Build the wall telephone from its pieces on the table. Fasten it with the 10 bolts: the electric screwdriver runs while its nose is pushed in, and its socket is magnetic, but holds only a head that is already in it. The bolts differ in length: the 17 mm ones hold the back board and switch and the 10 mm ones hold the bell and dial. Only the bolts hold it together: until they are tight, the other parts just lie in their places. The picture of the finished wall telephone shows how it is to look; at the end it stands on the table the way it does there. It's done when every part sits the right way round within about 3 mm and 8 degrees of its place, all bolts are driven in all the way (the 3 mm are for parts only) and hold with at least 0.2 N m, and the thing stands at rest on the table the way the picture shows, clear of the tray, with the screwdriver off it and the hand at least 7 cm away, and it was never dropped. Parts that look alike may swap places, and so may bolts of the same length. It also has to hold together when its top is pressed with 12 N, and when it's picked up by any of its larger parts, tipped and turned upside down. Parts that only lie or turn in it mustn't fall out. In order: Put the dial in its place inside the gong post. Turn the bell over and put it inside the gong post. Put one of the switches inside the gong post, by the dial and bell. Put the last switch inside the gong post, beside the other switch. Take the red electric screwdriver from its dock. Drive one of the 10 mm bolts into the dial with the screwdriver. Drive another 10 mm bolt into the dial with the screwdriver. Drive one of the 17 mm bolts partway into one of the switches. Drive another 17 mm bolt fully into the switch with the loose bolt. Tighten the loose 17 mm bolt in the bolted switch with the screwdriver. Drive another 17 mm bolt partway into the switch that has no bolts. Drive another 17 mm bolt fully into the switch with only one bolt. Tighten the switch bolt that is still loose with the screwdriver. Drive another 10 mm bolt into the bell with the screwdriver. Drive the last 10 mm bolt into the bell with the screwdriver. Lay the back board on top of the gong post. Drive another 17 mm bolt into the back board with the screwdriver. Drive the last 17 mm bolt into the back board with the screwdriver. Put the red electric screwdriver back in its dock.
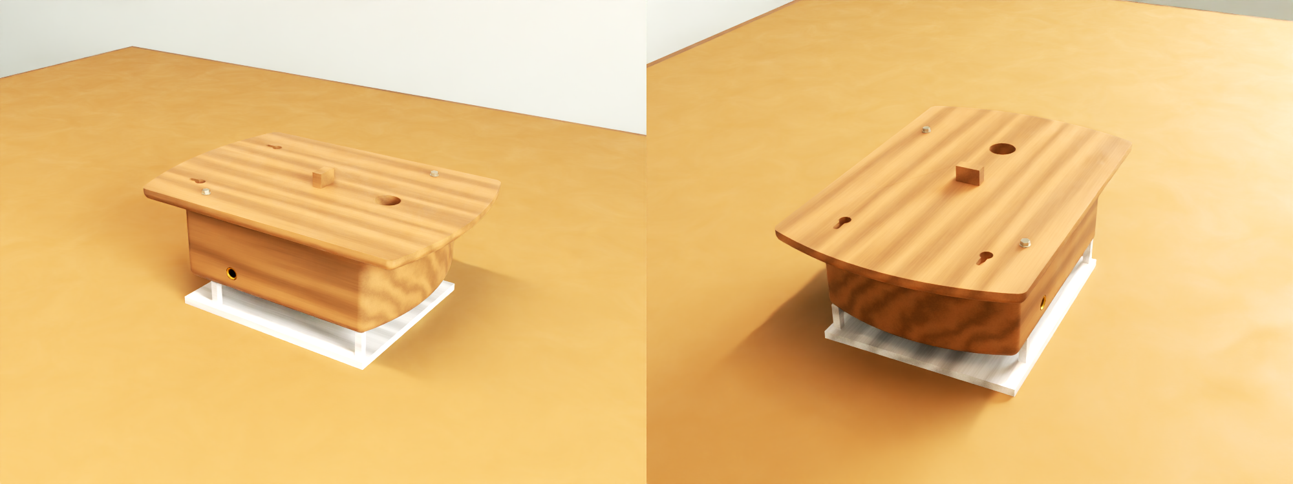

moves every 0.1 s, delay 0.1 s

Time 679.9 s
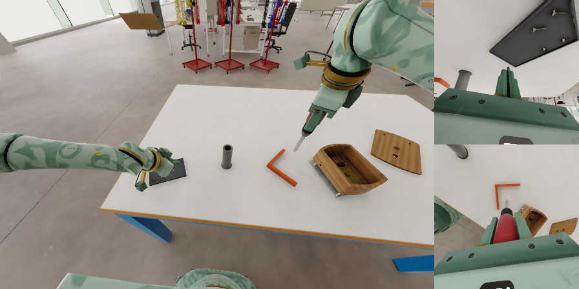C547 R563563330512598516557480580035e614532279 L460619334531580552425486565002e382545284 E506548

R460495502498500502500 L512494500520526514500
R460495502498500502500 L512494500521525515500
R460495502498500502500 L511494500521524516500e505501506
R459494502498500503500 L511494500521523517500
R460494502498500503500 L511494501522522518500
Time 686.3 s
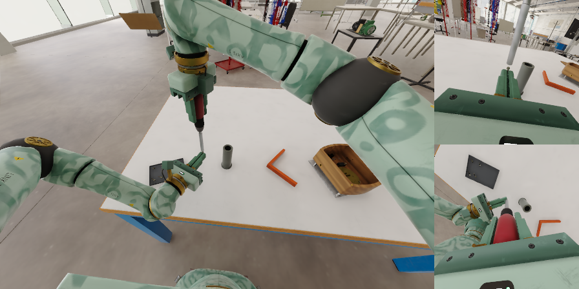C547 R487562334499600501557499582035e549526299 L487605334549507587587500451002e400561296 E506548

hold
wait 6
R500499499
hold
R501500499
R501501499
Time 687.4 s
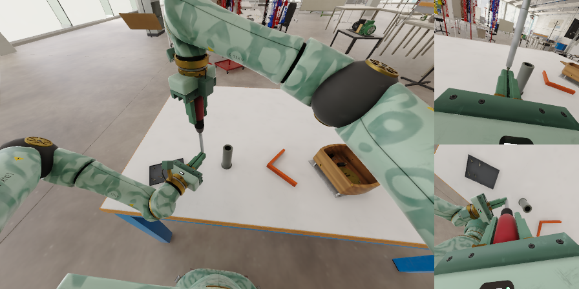C547 R486563334499600501557499582035e549526299 L487605334549507587587500451002e400561296 E506548

R500502499
R500503499
R500504498
R500504499
R500505499 L501497500
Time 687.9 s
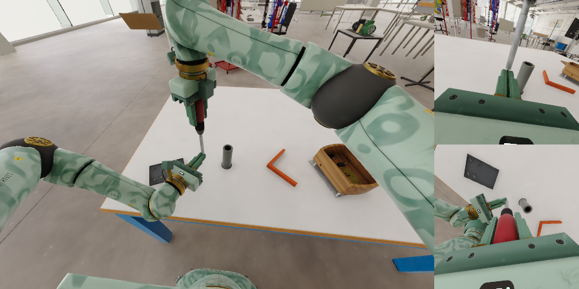C547 R487565334499600502557499582035e549527299 L487606334549508587587500451002e400561296 E506548

R500506499 L501497500501500500508
R500505499
hold
hold
hold
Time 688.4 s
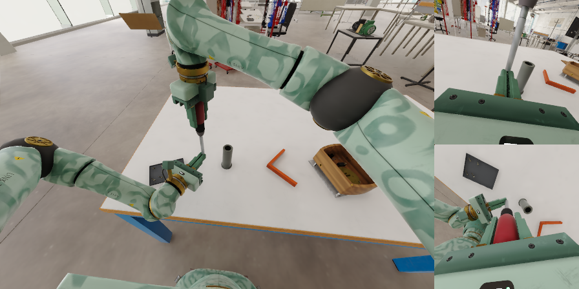C547 R487567334499600502557499582035e549528299 L487606334549509587587500451003e400561296 E506548

hold
hold
hold
hold
hold
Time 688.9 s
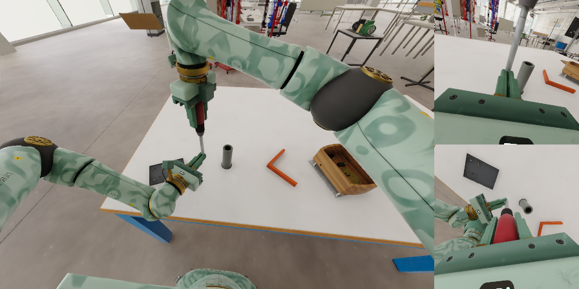C547 R487567334499600502557499582035e549528299 L487606334549508587587500451003e400561296 E506548

hold
R500502499500500500490
R500502499499500500490
R501502499499500499490
R501502499500500499490
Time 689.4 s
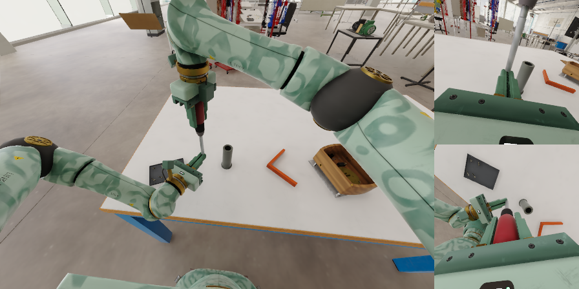C547 R486567334498600501557500582035e549529299 L488606334549508587587500450003e400561296 E506548

R501503499
R500504499
hold
hold
hold
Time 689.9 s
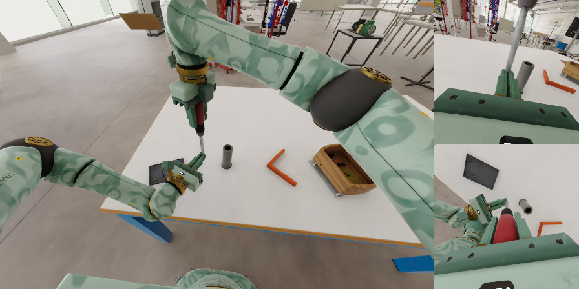C547 R486567334499600502557499582035e549528299 L488606334549509587587500451003e400561296 E506548

hold
hold
hold
R501502499
R501499499
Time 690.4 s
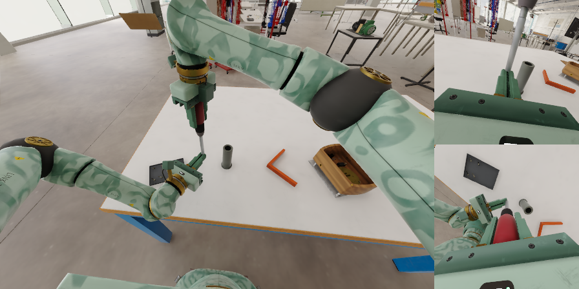C547 R486567334499600502557499582035e549528299 L488606334549508587587500451003e400561296 E506548

R501496498 L500497500501500499515
R501497499 L500498499501500500513
R500498500
R500497499
R500496499
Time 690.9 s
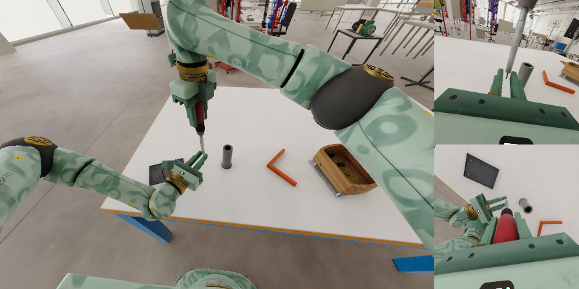C547 R487566334499600501557499582035e549528299 L488605334549507587587500450016e400561296 E506548

R500494499
R500492499e498499499
R500492500
R500493499
R500495499
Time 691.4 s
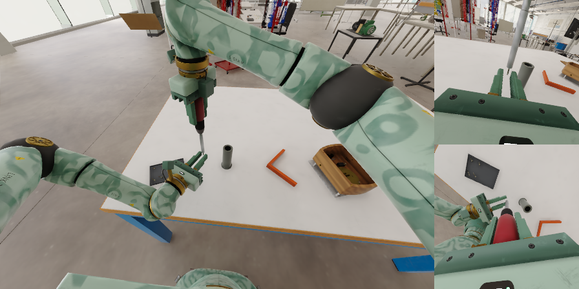C547 R487564334499600501557499582035e548527299 L488606334549507587587500451016e400562296 E506548

R500496499
L500499500
hold
hold
hold
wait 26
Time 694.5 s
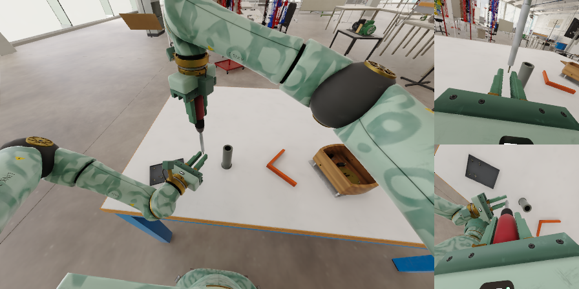C547 R487563334499600501557499582035e548527299 L488606335549507587587500451016e400562296 E506548

hold
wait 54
R501497500 L499499497500500499497
R502492499 L495499491498500498508
R505489499 L490500487495499495497
R515492499 L487502491488498489500
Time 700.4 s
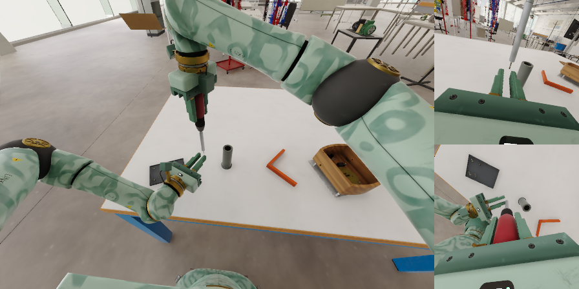C547 R487561334499600501557499582035e548526299 L486606332549508587587497451014e399562295 E506548

R526498500 L488504497481497482497
R533500500 L489505501477495478500
R535501499 L488505502475494477504e484494490
R536501499 L487505502475493477500
R537502500 L487505502475491477500
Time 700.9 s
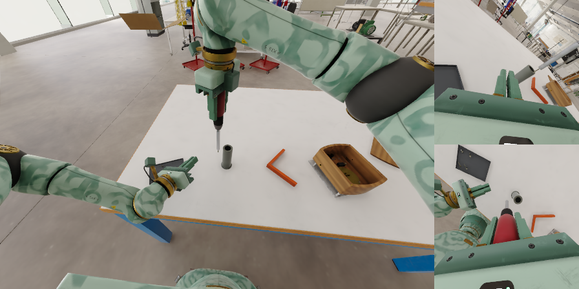C547 R502560334499600502557499582035e562525300 L479608331548524585580448469004e390560289 E506548

R537501501 L487506502475490477500
R537501500 L487505501475489477500
R536501500e530507494 L487505501476488478500e489493491
R536502500 L487506502476487479500
R536502500 L487506502476485480500
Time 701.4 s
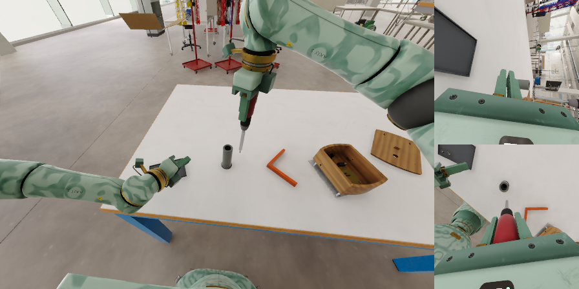C547 R522561335499600502557499582035e580527298 L472611333545542579550415517004e382557282 E506548

R536500499 L487505501477484480500
R536500499 L487505501477483480500
R536501500 L487505501477482481500
R537501500e524507488 L487505501477481482500
R537500500 L487505502478479482500
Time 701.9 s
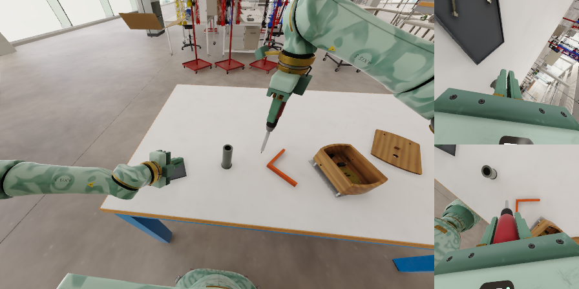C547 R544563335499600502557499582035e598531291 L463615334540561569497426567004e377554276 E506548

R536501499 L487505502479478483500
R535501499 L486505501479478484500
R535501500 L486504501479477485500e498493500
R535501500e519499485 L487505501479476485500
R536500500 L487505501480475486500
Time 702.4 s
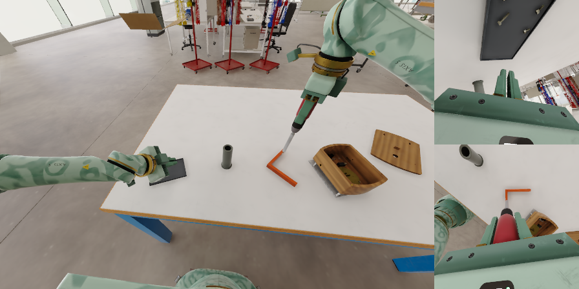C547 R562564336499600501557499582035e608533285 L457617335534573559450461578004e376552275 E506548

R536499500 L487504501481474487500
R536501499 L486504500482473488500
R535501500 L486504501482473489500
R535500500 L486504501482472490500
R535500500 L486505501483471491500
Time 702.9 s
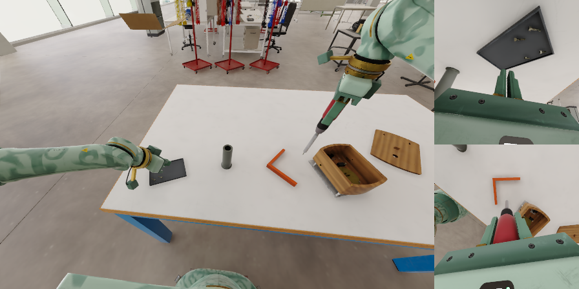C547 R582565336499600501557499582035e617534277 L449620335526585546412502547004e376551275 E506548

R535501500500500500500 L487504501484470492500
R535501500 L487504500484470492500e503495506
R535500499 L487504500484470493500
R535500499 L486504501485469495500
R535500500 L486504501486468496500
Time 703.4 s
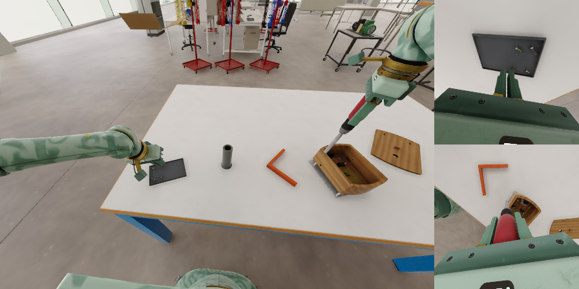C547 R604566337498600501557500582035e623536270 L441623336517594529405523480004e377549278 E506548

R534500500 L486504501487468497500
R531500499 L486503501487468498500
R527500499 L487503500488467499500
R523500500 L486503500489466500500
R518500500 L486503500489467501500
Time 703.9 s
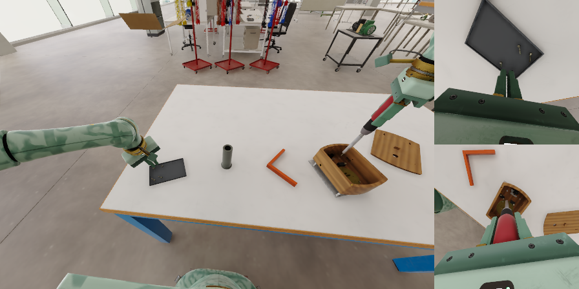C547 R619567337498600501557500582035e624537268 L434625336508599515432516428004e379548281 E506548

R513499500 L486503500490468502500
R509499499 L487503500491470503500e507495509
R505498499 L491502500494478503500
L495501500497488502500
R500498500 L498500500499495501500
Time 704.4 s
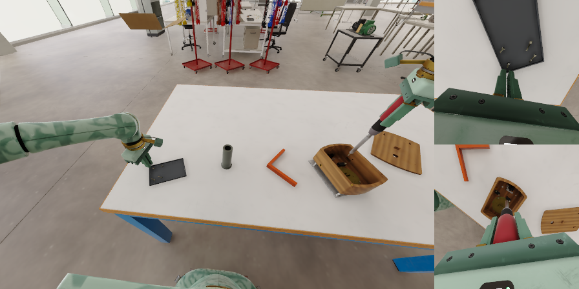C547 R625567337499600501557500582035e625537268 L428627336500600501477501403004e383547285 E506548

hold
hold
hold
hold
hold
R500498499
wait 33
R500499499
R500506499
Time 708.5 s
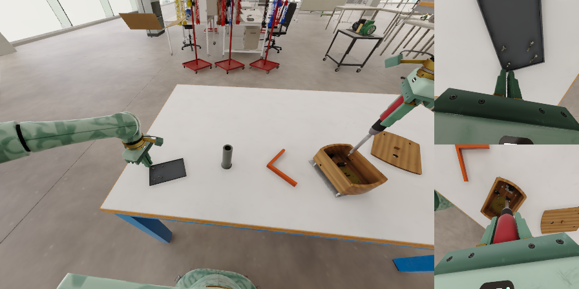C547 R625567337499600501557500582035e624537268 L428627336499600501479500402004e383547286 E506548

R500515499
R500519499
R499519499
R499515499
R500511499
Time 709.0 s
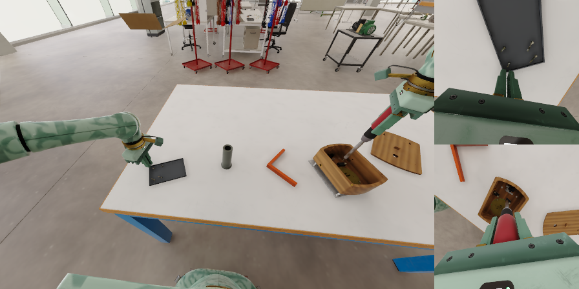C547 R625576337499600501557499582035e625542267 L428627336499600501479500402004e383547286 E506548

R500507500
R500503500
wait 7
R500499499
hold
R499500499
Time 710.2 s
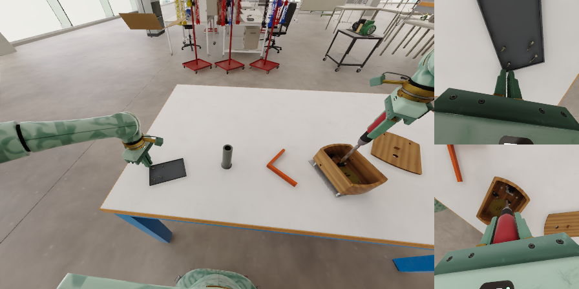C547 R625580337499600501557499582035e625544266 L428627336499600501479500402004e383547286 E506548

R499500499
R500500499
R500500499
hold
R500501499
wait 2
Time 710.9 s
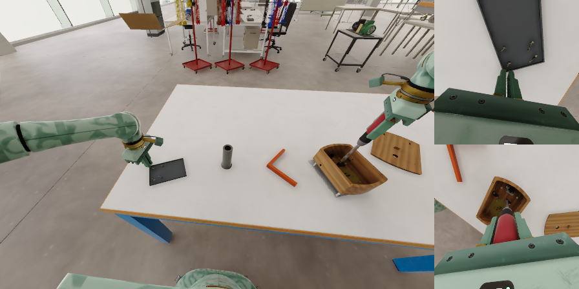C547 R625580337499600502557499582035e626545266 L428627336499600501479501402004e383547286 E506548

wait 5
R500498499
R500497499
R499496499
hold
R499498499
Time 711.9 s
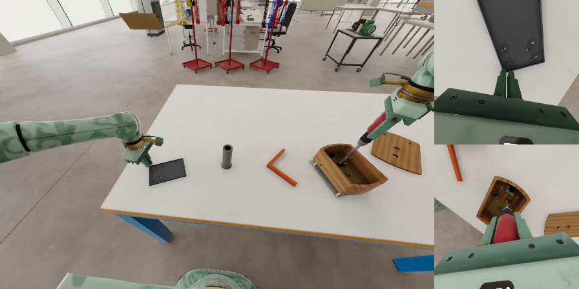C547 R625580337499600501557500582035e625544266 L428627336499600501479500402004e383547285 E506548

R500500499
R500501500
R500500500
R500500499
R500501499
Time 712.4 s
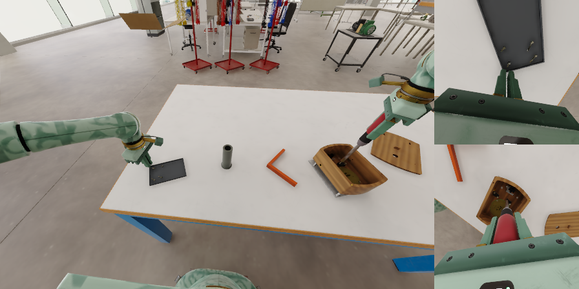C547 R625580337499600501557500582035e625545266 L428627336499600501479501402004e383547286 E506548

hold
hold
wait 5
R499499500
R499497500
R500497500
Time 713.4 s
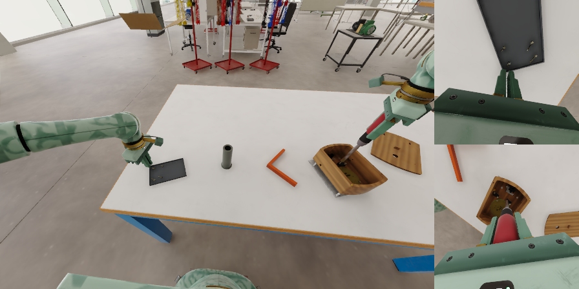C547 R624580337499600501557499582035e625545266 L428627336499600501479500402004e383547286 E506548

R500497500
R500498500
R500499499
R500500499
R500500499
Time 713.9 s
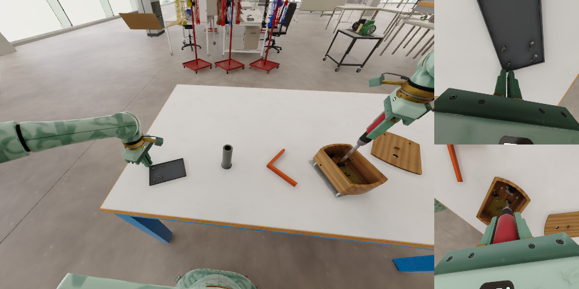C547 R625580337499600501557499582035e625544266 L428627336499600501479501402004e383547285 E506548

R499501499
hold
R500501500
hold
hold
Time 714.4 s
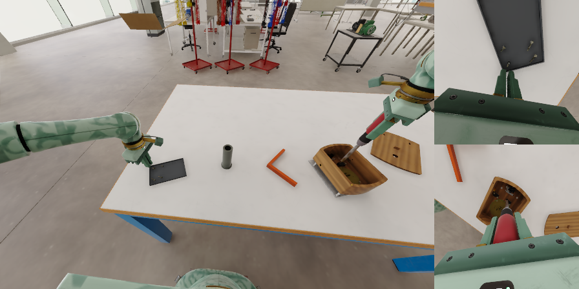C547 R625580337499600501557499582035e625545266 L428627336499600501479501402004e383547286 E506548

hold
R500501499
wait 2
R500499500
R500497500
R500497499
hold
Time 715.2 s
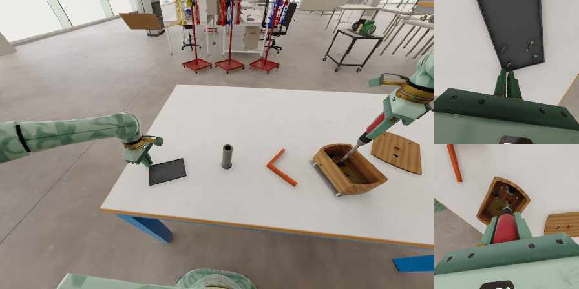C547 R625580337499600501557500582035e625544266 L428627336499600501479500402004e383547286 E506548

R499498498
R499499499
R500500499
R500500499
R500500499
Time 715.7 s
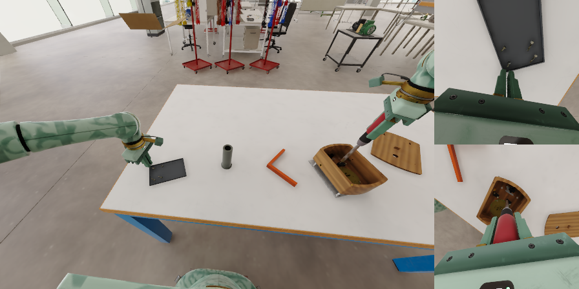C547 R625580337499600501557500582035e626545266 L428627336499600501479501402004e383547286 E506548

R500501500
hold
hold
hold
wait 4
R500499499
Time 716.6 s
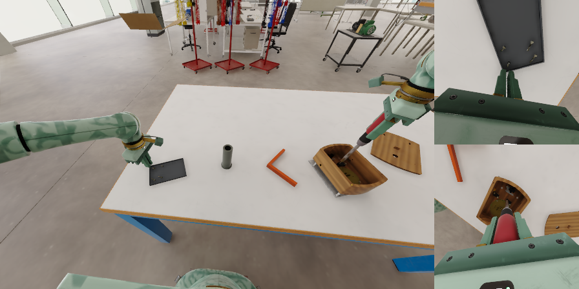C547 R625580337499600501557500582035e625545266 L428627336499600501479501402004e383547286 E506548

R500497499
R500496500
R501496500
R500498500
R500500500
